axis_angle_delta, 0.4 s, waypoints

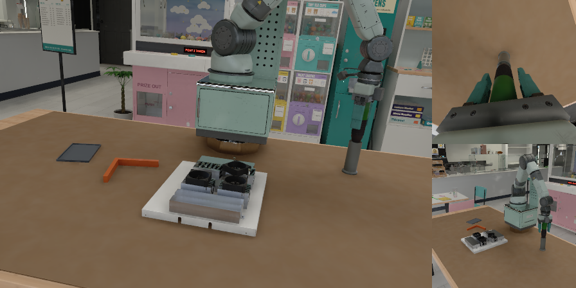R 103 396 165, 0 0 -100, -88 48 -1, 58. Camera 1210 152 428, -93 -17 -33, -20 98 7

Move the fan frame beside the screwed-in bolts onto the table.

position: 0.0 -0.1 1.8; rotation: 0.27 0.96 0.01 0.6
